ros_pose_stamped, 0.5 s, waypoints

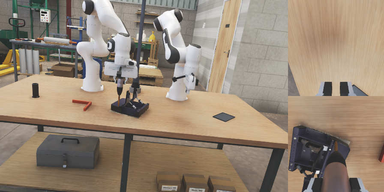R 515 -82 207, 1 0 -100, -1 -100 0, 36. L 501 340 188, 0 0 -100, -100 2 0, 11. Camera 1781 46 527, -95 2 -30, -1 99 10
right_pose: {position: {x: 0.5152, y: -0.0817, z: 0.2072}, orientation: {x: 1.000, y: -0.007, z: 0.006, w: 0.002}}
right_gripper: {position: 0.0365}
left_pose: {position: {x: 0.5009, y: 0.3396, z: 0.1881}, orientation: {x: -0.701, y: 0.713, z: 0.001, w: 0.000}}
left_gripper: {position: 0.0109}

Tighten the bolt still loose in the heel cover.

right_pose: {position: {x: 0.5151, y: -0.0828, z: 0.2009}, orientation: {x: 1.000, y: -0.007, z: 0.007, w: 0.001}}
right_gripper: {position: 0.0268}
left_pose: {position: {x: 0.5010, y: 0.3395, z: 0.1880}, orientation: {x: -0.701, y: 0.713, z: 0.000, w: 0.000}}
